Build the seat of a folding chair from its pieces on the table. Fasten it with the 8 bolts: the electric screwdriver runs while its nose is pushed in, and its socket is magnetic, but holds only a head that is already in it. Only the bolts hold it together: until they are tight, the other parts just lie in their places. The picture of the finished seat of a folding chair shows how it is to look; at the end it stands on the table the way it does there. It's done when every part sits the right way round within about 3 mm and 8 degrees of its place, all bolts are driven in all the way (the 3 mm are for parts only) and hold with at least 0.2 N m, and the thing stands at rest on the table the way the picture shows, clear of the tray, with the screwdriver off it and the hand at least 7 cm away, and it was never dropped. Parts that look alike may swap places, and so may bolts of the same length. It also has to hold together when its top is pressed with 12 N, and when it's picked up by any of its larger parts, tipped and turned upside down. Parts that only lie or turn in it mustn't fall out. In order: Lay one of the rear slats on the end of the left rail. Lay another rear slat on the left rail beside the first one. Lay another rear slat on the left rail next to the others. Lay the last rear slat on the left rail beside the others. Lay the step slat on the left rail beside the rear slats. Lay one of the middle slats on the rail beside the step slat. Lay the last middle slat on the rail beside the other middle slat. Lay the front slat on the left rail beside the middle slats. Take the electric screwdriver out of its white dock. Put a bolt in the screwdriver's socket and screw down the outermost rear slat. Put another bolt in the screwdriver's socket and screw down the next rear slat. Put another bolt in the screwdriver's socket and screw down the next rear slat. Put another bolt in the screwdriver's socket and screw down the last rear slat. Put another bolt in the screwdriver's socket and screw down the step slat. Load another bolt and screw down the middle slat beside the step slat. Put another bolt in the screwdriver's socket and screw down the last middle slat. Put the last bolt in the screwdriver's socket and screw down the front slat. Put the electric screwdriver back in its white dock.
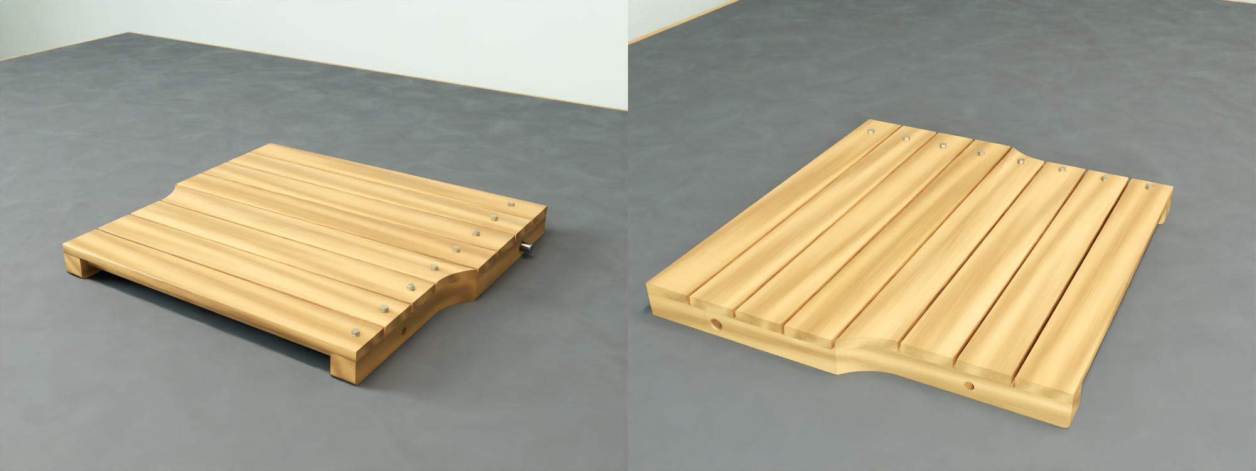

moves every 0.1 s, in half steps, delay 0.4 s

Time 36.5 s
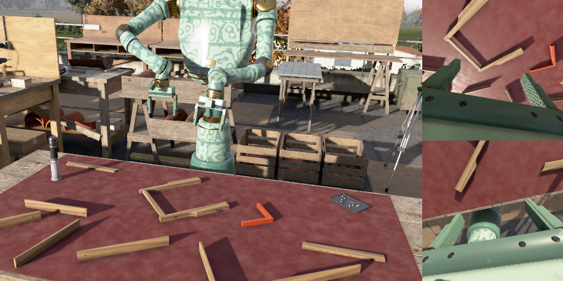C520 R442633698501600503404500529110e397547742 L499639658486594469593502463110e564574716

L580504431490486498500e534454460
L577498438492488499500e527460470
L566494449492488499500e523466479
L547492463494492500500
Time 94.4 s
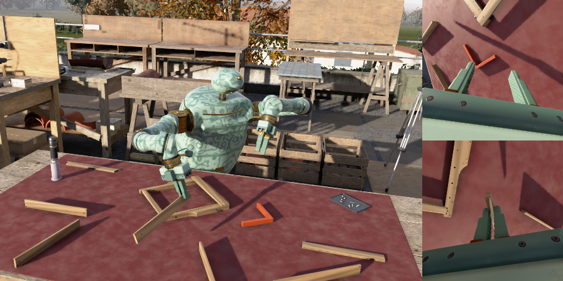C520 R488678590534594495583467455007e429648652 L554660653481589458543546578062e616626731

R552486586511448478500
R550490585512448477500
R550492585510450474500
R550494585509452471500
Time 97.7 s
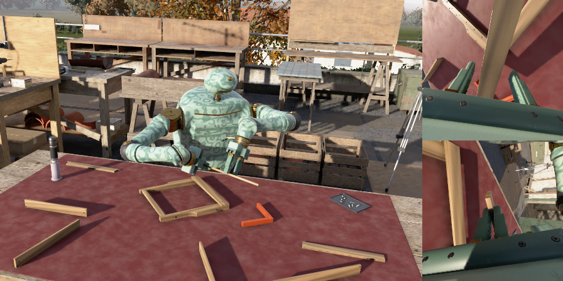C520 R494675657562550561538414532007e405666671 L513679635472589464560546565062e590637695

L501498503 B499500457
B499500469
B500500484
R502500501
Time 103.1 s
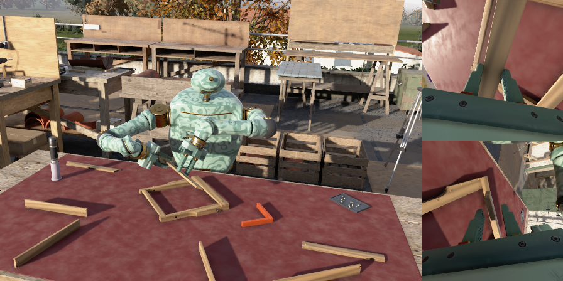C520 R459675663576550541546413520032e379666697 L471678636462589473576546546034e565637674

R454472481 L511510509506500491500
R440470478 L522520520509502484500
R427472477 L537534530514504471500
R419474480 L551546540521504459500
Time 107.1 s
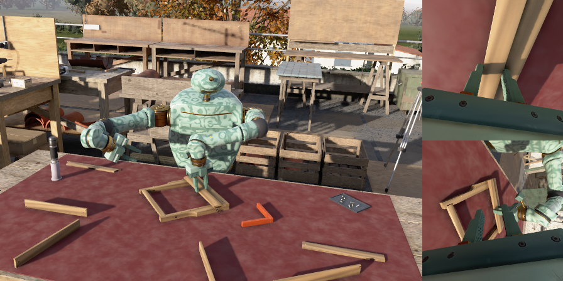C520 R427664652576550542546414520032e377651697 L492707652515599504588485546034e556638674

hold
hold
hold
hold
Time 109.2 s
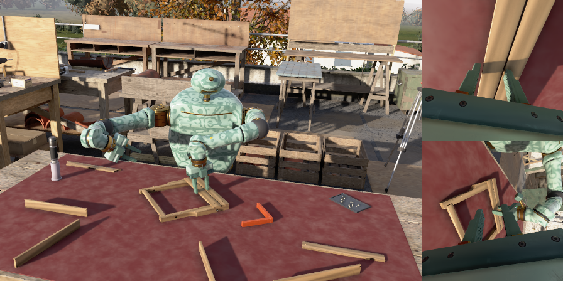C520 R427664652576550542546414520032e377651697 L492707652515599504588485546043e556638674

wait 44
L501492503
L501484503
L499474502
L499466502
L499462502
L499464502
L499474502
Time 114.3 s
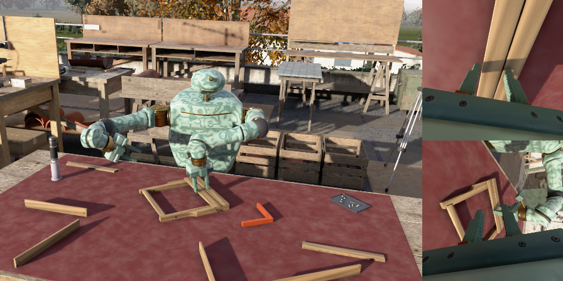C520 R427664652576550542546414520032e377651697 L493705652515599504588485546043e556636674

L500482500
hold
hold
hold
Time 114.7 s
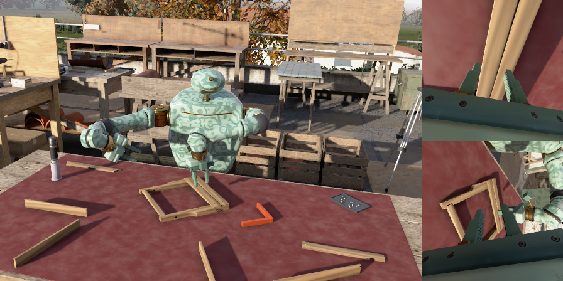C520 R427664652576550542546414520032e377651697 L492697652515599503588485546043e556631675

hold
hold
B501503502
B504508505
B507514509
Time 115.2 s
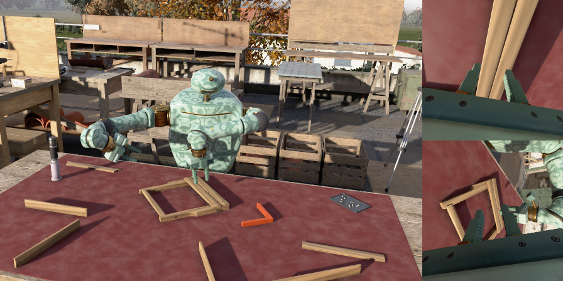C520 R427664652576550542546414520032e377651697 L492696652515599504588485546043e556631675

B509519513
B510524515
B512528518
B514531520
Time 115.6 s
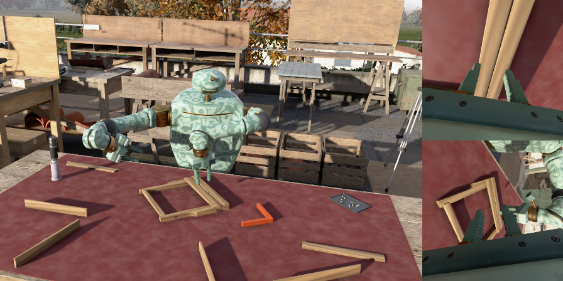C520 R432664650575550543545413521032e382651693 L498696650515599504587485547043e561631674

B515535523
B516537524
B517538524
B517539525
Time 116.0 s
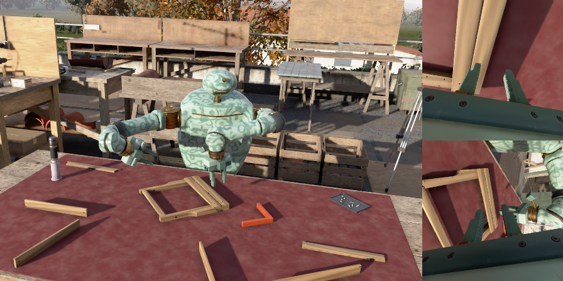C520 R452664642573550547544413523032e399651683 L517696646515599505584485552043e579631673

B517539525
B516537524
B515535523
B514533521
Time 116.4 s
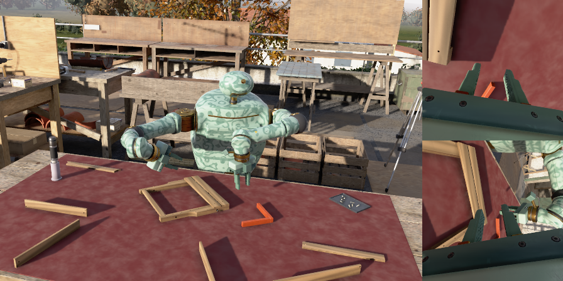C520 R480664632569550552543413527032e424651669 L544696641514599506580485558043e604631673

B513530519
B512526517
B510521514
B507515510
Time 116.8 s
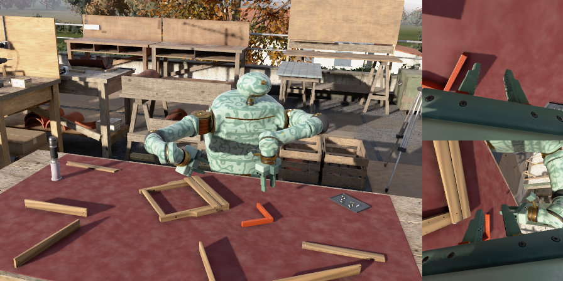C520 R509664625565550557540414530032e447651658 L573696639514599507575485564043e627631675

B504510506
B502505503
hold
hold
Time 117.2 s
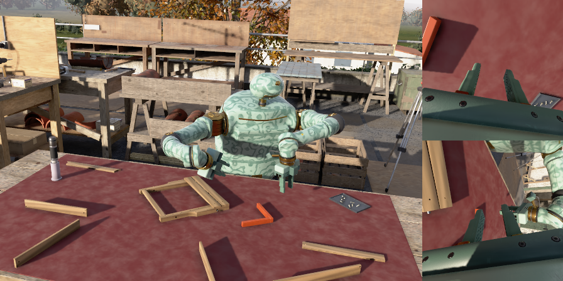C520 R524664622563550560539414531032e463651652 L587696638513599507573485567043e641631677

L499498502
hold
hold
hold
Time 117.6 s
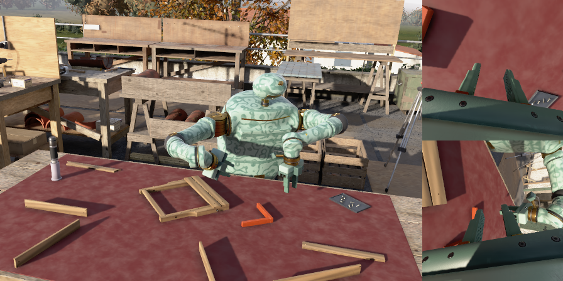C520 R525664622562550560539414532032e465651652 L588696638514599507573485567043e643631677

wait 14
R498502495497502501504 L499496502499504502519
R493506484494506504500 L499494502497512501500
R490514466485510509500 L498490499494524504500
R484524444476516516500 L496486499491538507500
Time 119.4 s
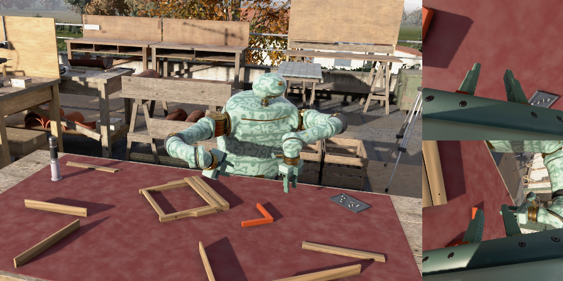C520 R525664622563550560539414532032e464651652 L588696639514599507573485567043e643631677

R476530426470522520500 L494482498488550508500
R470536410464528524500 L493478497486560507500
R469538401459532527500 L491476494484564507500
R470538397457532526500 L491474494483566504500
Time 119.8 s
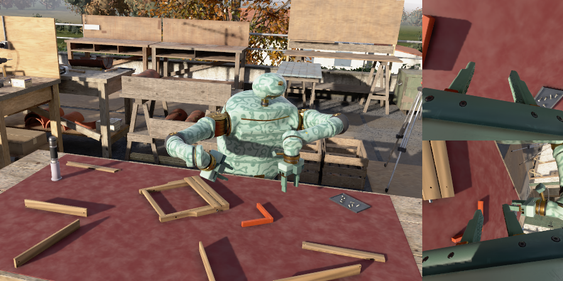C520 R523668614563560549547420537036e466650651 L587694639511599501584490553062e646632678

R469538395458532524500 L494472493480566503500
R467536396458534524500 L494474493480566501500
R466534398458534524500 L494474493479564498500e520530504
R465532400456534523500 L493474497476564497500
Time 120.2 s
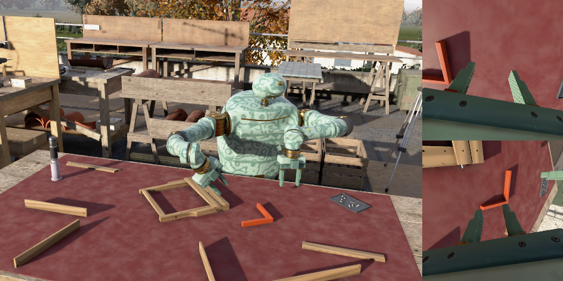C520 R517677593557580516569442544036e468648649 L586689638503599486600498509062e651635679

R466532398455534521500 L493474495474564494500
R467528396455534521500 L493474495473564491500
R467530405458530518500 L493474495472562489500
R470534419464526515500 L493472495473560487500
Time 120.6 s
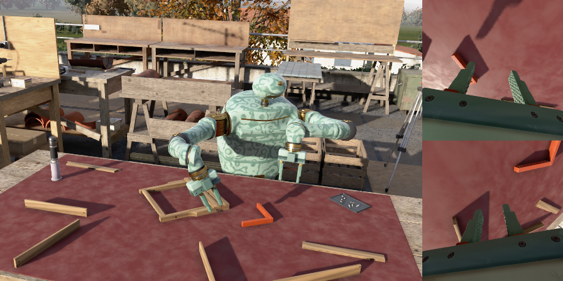C520 R511686570542588478587469538036e470651648 L586684637493595470592495460062e656641680

R475534440471520512500 L493470497471560486500
R483530461481514510500 L493472497468560483500
R491524479488508504500 L493472495467558480500e506530502
R497516492493504501500 L493472497467556480500
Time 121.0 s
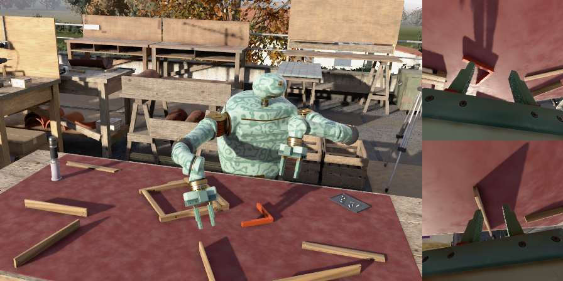C520 R503695547520580443597492523036e474657646 L585677635481588456557473422062e659645681

R497508497497502501500 L493472497466556478500
R500500500 L493472497464554477500
L493476497464548477500
L494478498468542478500
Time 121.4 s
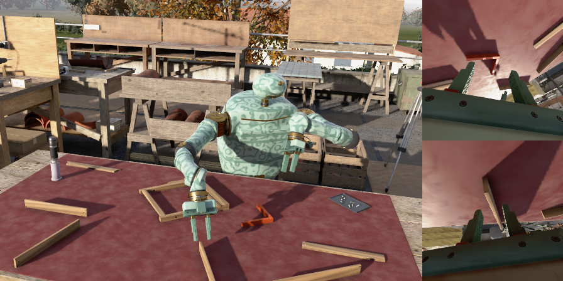C520 R502700543515576437598496518036e476661646 L585672633473580447520450416062e661651682

L496480499475532481500
L498486499484522487500
L497492501491512494500
L499496502496504499500
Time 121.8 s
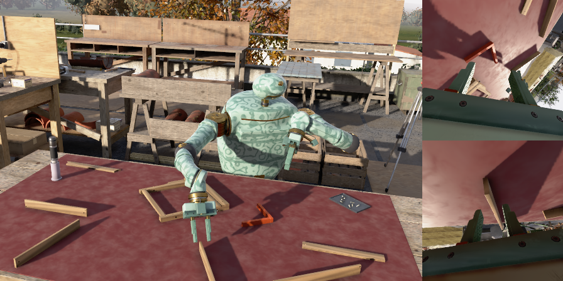C520 R502701543514576437598496518036e476661646 L584667631464570439479430432062e662656683

hold
hold
hold
hold
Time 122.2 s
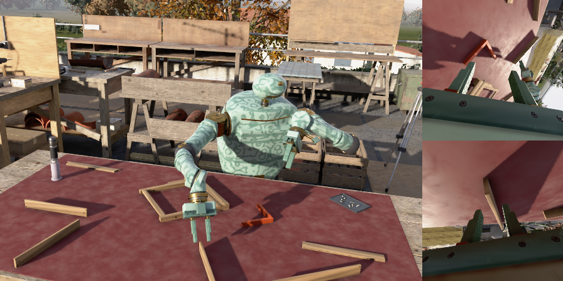C520 R502701543514576437598496518036e476661646 L583665631462568437468426440062e662657683

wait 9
R499502502
R499510502
R500520500
R501532498
R500534500
R498526499
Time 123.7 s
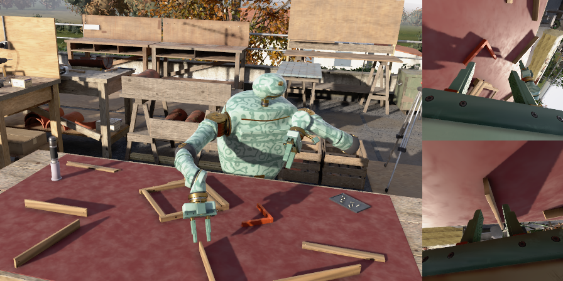C520 R502702543514576437598496518036e476661646 L583665631462568437468426440062e662656683

R497516501
R499506502
hold
hold
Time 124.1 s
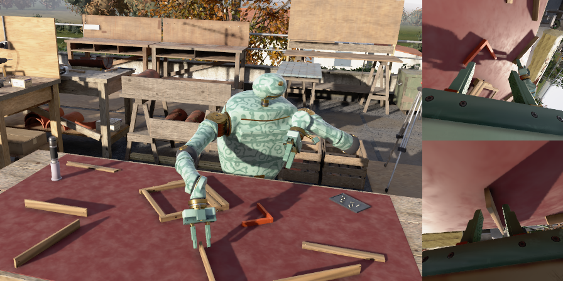C520 R502709542515576437598496518036e478664646 L583665631462568437468426440062e662657683

R500498500500500500464
hold
hold
R499498502
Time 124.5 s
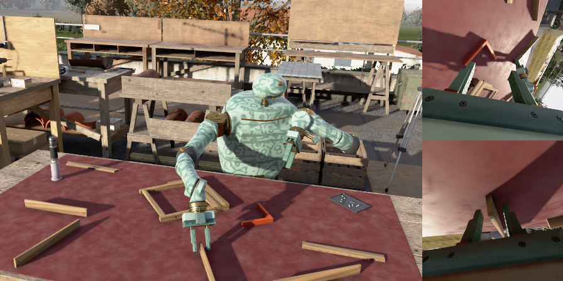C520 R502710542515576437598496518036e478665646 L583665631462568437468426440062e662656683

hold
hold
hold
hold
hold
